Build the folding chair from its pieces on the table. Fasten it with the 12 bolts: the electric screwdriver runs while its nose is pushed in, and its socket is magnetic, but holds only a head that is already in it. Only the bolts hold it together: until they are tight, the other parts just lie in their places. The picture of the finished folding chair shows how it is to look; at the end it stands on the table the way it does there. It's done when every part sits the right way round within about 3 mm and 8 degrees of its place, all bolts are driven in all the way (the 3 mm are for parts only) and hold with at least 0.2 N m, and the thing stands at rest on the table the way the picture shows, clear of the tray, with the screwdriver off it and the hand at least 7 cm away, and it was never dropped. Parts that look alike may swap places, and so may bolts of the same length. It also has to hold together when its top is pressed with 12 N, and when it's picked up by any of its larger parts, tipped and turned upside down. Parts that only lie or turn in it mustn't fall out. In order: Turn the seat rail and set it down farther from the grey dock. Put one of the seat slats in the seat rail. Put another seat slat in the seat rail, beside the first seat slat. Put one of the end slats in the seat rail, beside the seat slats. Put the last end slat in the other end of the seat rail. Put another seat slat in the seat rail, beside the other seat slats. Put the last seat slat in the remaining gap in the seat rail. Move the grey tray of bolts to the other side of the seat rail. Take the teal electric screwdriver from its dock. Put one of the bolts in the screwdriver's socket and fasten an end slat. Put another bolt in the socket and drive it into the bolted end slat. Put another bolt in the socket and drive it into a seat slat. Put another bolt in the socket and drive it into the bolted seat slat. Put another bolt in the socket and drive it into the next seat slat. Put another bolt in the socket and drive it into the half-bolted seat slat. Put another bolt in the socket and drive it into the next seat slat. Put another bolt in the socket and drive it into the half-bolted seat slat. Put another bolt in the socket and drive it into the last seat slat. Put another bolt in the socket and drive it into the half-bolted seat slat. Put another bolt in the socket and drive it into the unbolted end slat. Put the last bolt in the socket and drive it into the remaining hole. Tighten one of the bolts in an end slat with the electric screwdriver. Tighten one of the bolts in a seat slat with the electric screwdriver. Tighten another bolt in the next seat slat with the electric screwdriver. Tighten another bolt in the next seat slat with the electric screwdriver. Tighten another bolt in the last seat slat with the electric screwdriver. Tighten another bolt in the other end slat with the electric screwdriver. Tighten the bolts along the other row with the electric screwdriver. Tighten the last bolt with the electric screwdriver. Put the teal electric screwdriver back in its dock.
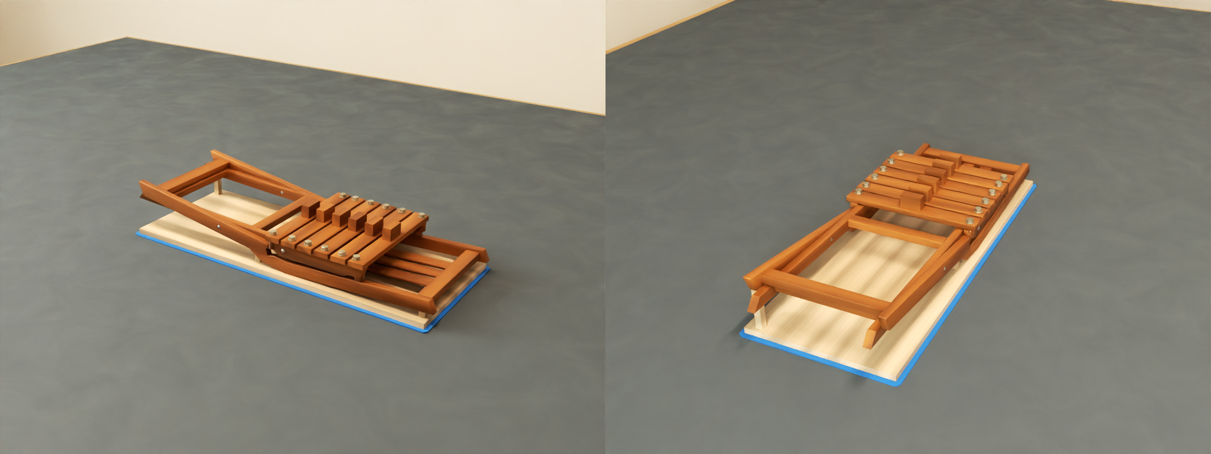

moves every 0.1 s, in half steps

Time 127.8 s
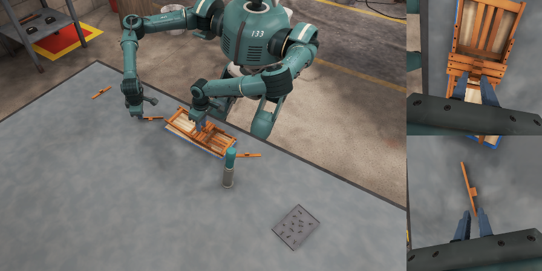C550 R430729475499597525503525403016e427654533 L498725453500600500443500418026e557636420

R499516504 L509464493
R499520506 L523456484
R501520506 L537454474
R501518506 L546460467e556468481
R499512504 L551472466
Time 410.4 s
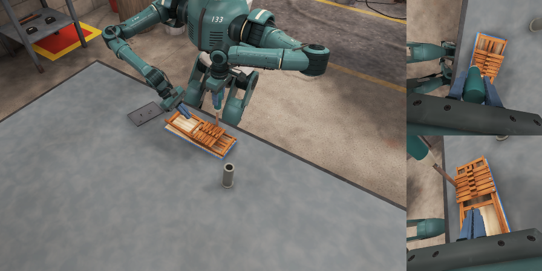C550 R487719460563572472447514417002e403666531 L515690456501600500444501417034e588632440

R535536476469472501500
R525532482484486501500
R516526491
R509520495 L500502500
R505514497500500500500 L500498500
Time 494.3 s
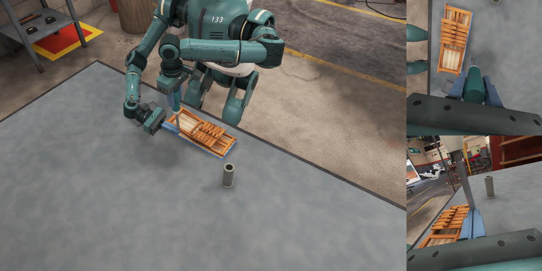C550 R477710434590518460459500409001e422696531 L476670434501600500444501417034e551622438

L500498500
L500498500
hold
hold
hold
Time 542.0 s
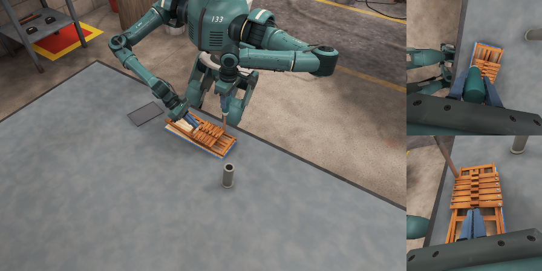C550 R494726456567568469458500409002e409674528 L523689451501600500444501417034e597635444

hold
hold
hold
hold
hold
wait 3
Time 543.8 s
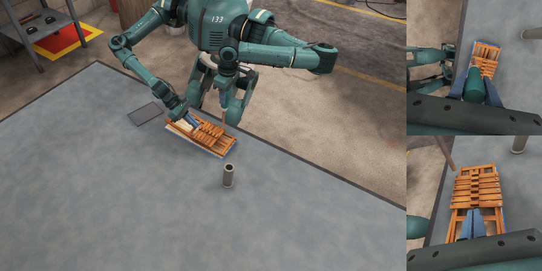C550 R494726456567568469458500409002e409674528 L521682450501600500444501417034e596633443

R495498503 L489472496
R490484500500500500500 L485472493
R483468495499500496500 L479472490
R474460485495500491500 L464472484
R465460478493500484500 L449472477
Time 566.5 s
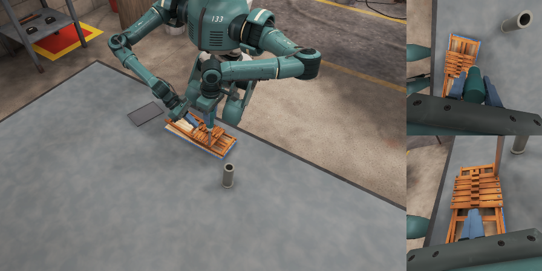C550 R494726456567568469459499409000e409672527 L507690431501600500444500417034e581633437

hold
hold
hold
hold
hold
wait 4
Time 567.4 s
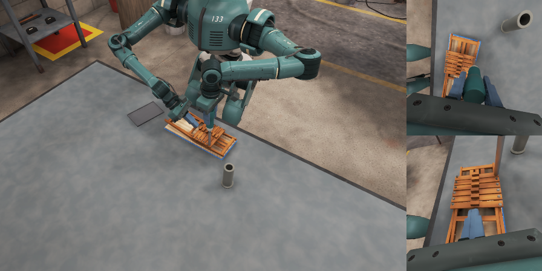C550 R494726456567568469459499409000e409672527 L507690431501600500444500417034e581633437

hold
hold
hold
hold
hold
hold
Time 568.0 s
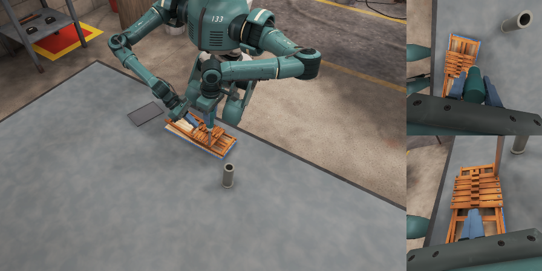C550 R494726456567568469459499409000e409672527 L507690431501600500444500417034e581633437

hold
hold
hold
hold
hold
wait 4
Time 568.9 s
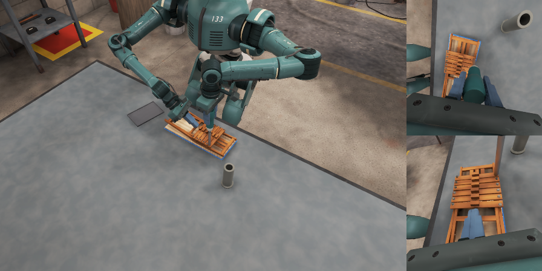C550 R494726456567568469459499409000e409672527 L507690431501600500444500417034e581633437

hold
hold
hold
hold
hold
hold
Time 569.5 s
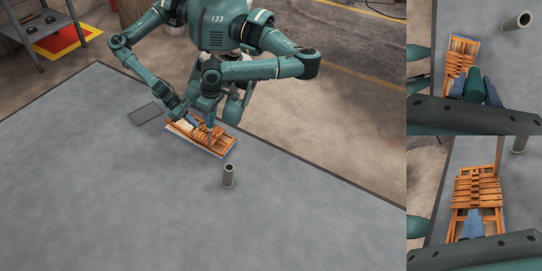C550 R494726456567568469459499409000e409672527 L507690431501600500444500417034e581633437

hold
hold
hold
hold
hold
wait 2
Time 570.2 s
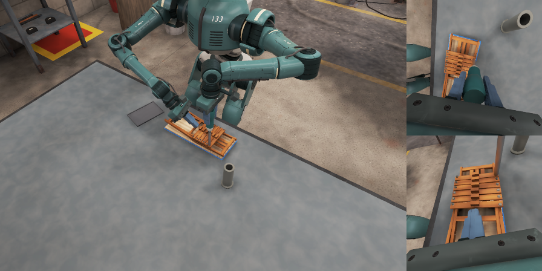C550 R494726456567568469459499409000e409672527 L507690431501600500444500417034e581633437

hold
hold
hold
hold
hold
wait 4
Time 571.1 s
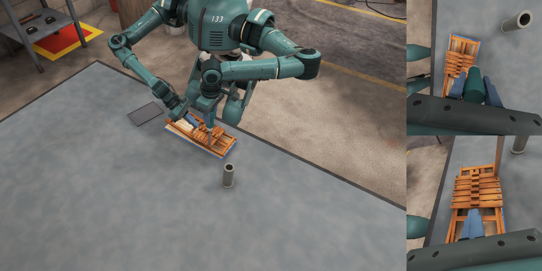C550 R494726456567568469459499409000e409672527 L507690431501600500444500417034e581633437

hold
L500500498
L500496498
L500490500
L500482502
L503474505
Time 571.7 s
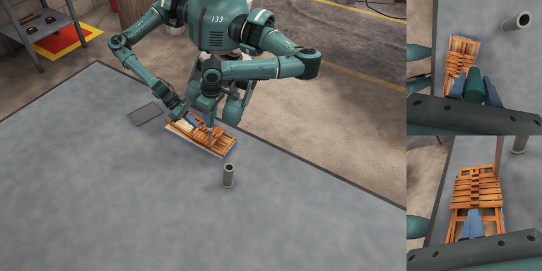C550 R494726456567568469459500409000e409672527 L507688431501600500444501417034e582633437

L508472510
L518474523
L530480540
L541488554e544496518
L550496561
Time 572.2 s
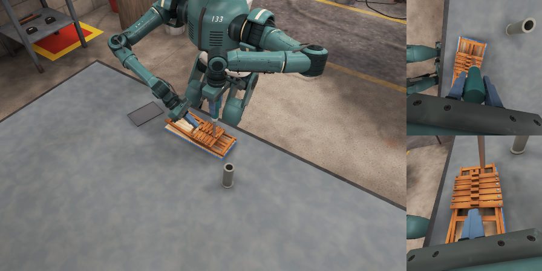C550 R494726456567568469459500409000e409672527 L513683438500600500444500417034e588631440

L548502561
L542506552
L530510538
L520512526
L510512512
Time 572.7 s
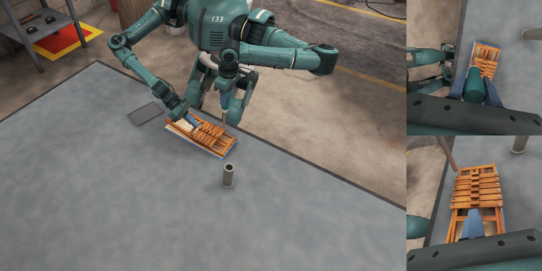C550 R494726456567568469459500409000e408673527 L523685451501600500444501417034e597634444

L504510503
hold
hold
hold
hold
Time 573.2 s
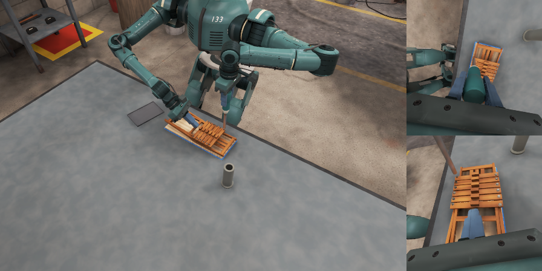C550 R494726456567568469459500409000e408672527 L523686451501600500444501417034e598635444

hold
hold
hold
hold
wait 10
L500500500
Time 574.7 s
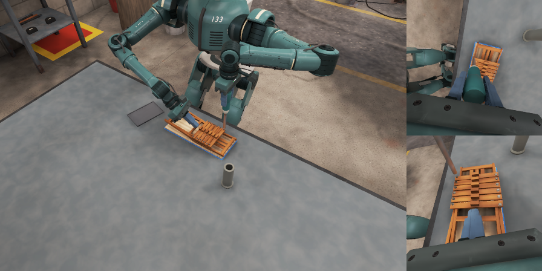C550 R494726456567568469459500409000e408672527 L523686451501600500444501417034e598635444

L498502500
L498506500
L498508500
L500506500
L500506500
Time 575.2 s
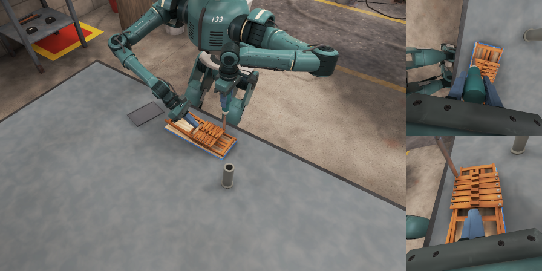C550 R494726456567568469459500409000e408672527 L523688451501600500444501417034e597635444

L500506500
L500504500
L500502500
L500502500
hold
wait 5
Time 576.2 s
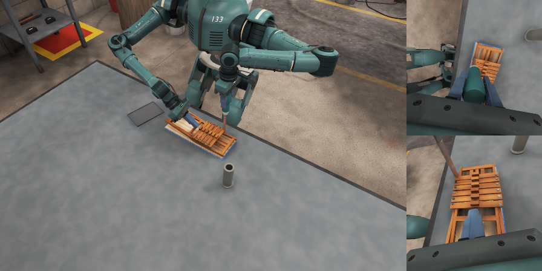C550 R494726456567568469459499409000e408672527 L523689451501600500444501417034e597636444

L498504500
L498506500
L498508498
L500510498
hold
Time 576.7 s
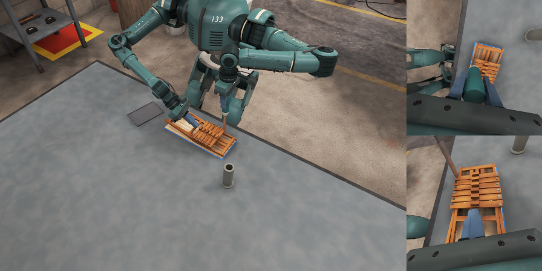C550 R494726456567568469459499409000e408672527 L523690451501600500444500417034e597636443

L500510500
L502510500
L502510498
L498510500
L500510502
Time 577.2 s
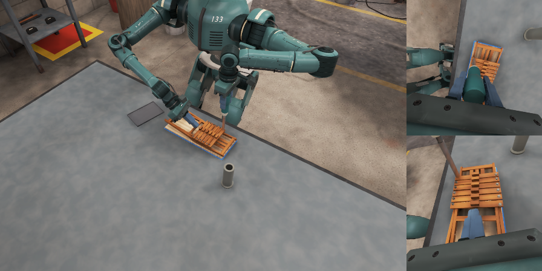C550 R494726456567568469459499409000e408672527 L522690451499600500444500417034e598636444

hold
hold
hold
L500512502
hold
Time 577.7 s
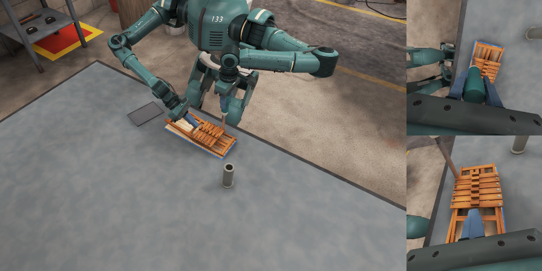C550 R494726456567568469459499409000e408673527 L523690452500600501444501417034e598636444

hold
hold
hold
hold
L504514499
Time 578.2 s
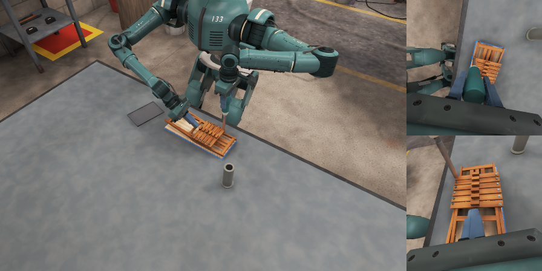C550 R494726456567568469459499409000e408673527 L523690451501600501444502417034e598636444

hold
hold
hold
hold
hold
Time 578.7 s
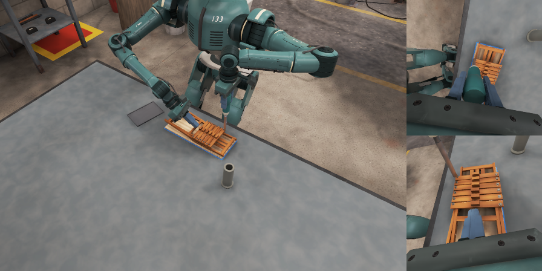C550 R494726456567568469459499409000e409673527 L523690451502600500444502417034e597636443

hold
hold
L504512501
L503508496
L499506496
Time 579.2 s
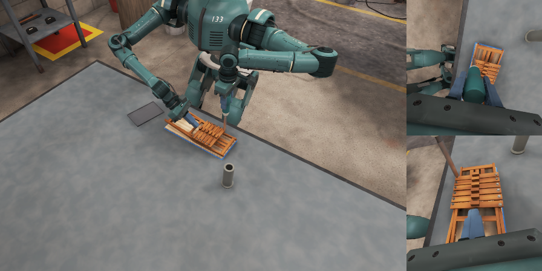C550 R494726456567568469459499409000e409673527 L523690451502600499444500417034e597636443

L498502502
hold
hold
hold
hold
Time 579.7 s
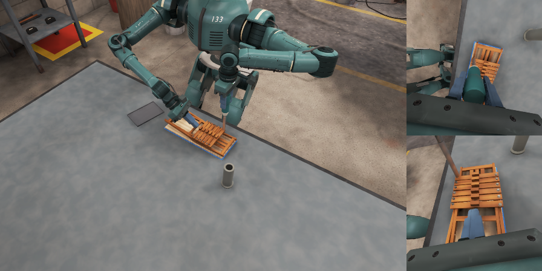C550 R494726456567568469459500409000e408672527 L522689451500600499444499417034e597636443

hold
L505506497
hold
hold
hold
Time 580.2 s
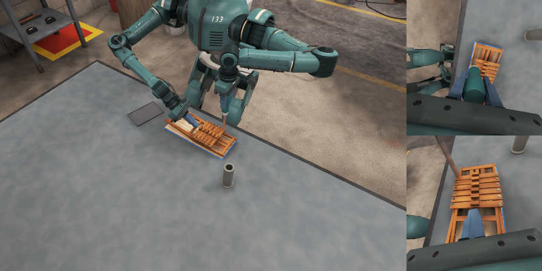C550 R494726456567568469459499409000e408672527 L522689451500600500444500417034e597636443

hold
hold
hold
hold
hold
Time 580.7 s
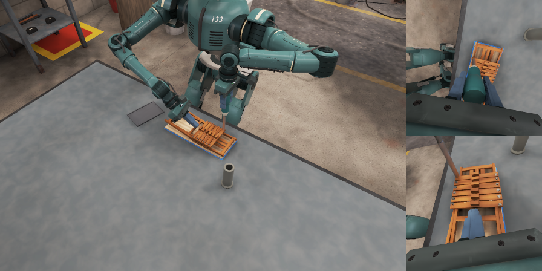C550 R494726456567568469459499409000e408672527 L523689451500600500444500417034e597636444

hold
hold
hold
hold
hold
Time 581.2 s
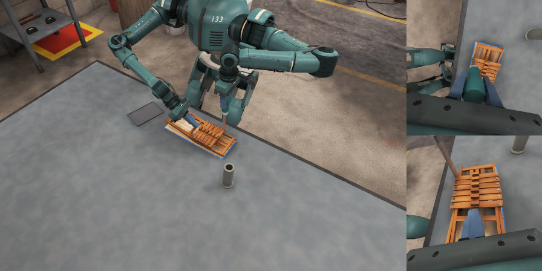C550 R494726456567568469459499409000e408672527 L523689451501600501444501417034e597636444

hold
hold
hold
hold
hold
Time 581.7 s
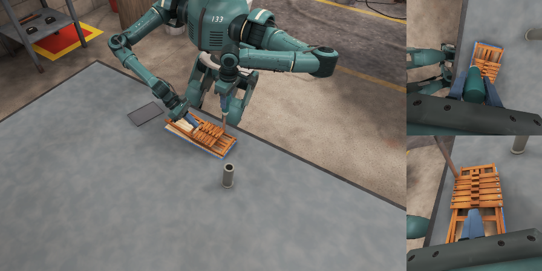C550 R494726456567568469459499409000e408672527 L523689451501600500444501417034e597636444

hold
hold
hold
hold
hold
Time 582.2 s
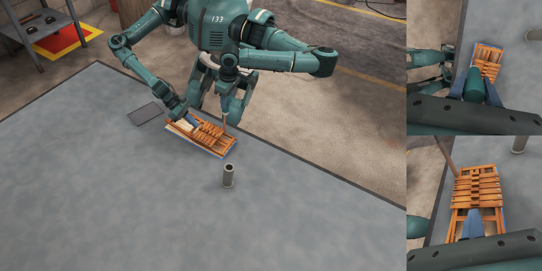C550 R494726456567568469459499409000e408672527 L523689451501600500444500417034e597636443

hold
hold
hold
hold
hold
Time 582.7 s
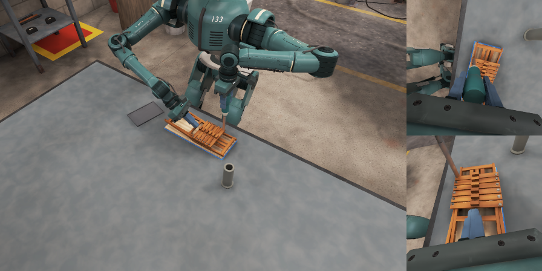C550 R494726456567568469459499409000e408672527 L522689451500600500444500417034e597636444

hold
hold
hold
hold
hold
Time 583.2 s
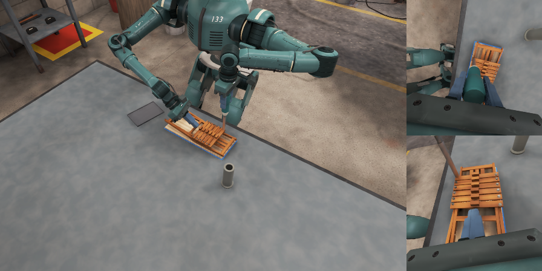C550 R494726456567568469459499409000e408672527 L523689451500600500444500417034e597636444

hold
hold
hold
hold
hold
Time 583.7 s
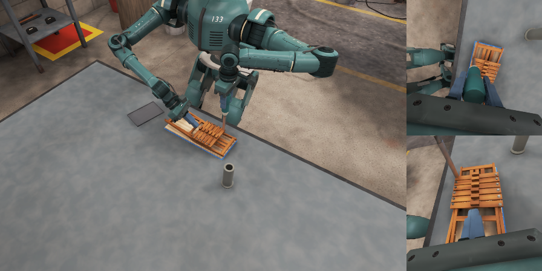C550 R494726456567568469459499409000e408673527 L523689451500600500444501417034e597636444

hold
hold
hold
hold
hold
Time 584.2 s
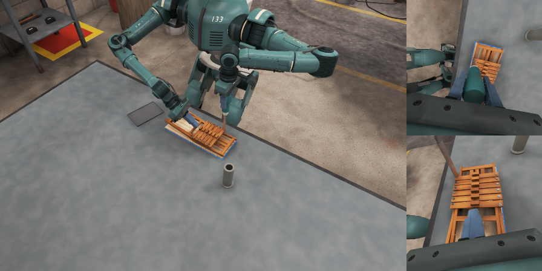C550 R494726456567568469459499409000e408672527 L523689451501600500444501417034e597636444

hold
hold
L500504498
L500500500
L500494500
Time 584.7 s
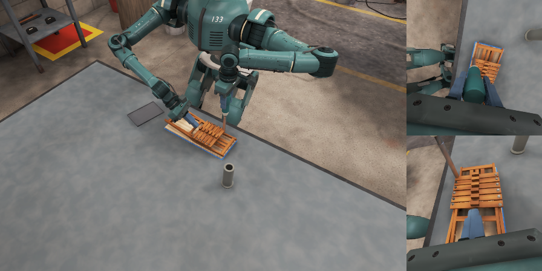C550 R494726456567568469459500409000e408673527 L523690451501600500444501417034e597636444

L500488500e500488502
L500484500
L500486500
L500490500
L498488500
